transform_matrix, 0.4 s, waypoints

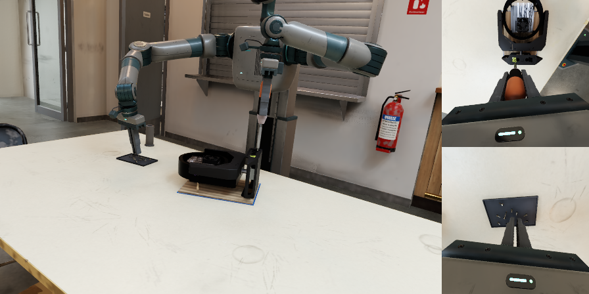R 630 -229 38, -23 1 -97, -5 -100 0, 7. L 595 343 302, 0 -2 -100, -83 -55 1, 35. Base. Camera 1597 917 475, -78 -57 -26, -60 79 8
right matrix: 0.972 -0.054 -0.229 0.630 -0.053 -0.999 0.009 -0.229 -0.229 0.003 -0.973 0.038; gripper: 0.007
left matrix: 0.550 -0.835 -0.001 0.595 -0.835 -0.550 -0.017 0.343 0.014 0.011 -1.000 0.302; gripper: 0.035
base: 0.000 0.000 0.000

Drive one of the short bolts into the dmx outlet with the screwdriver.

right matrix: 0.972 -0.054 -0.229 0.630 -0.053 -0.999 0.009 -0.231 -0.229 0.003 -0.973 0.032; gripper: 0.009
left matrix: 0.543 -0.840 0.001 0.594 -0.840 -0.543 -0.017 0.343 0.015 0.009 -1.000 0.304; gripper: 0.024
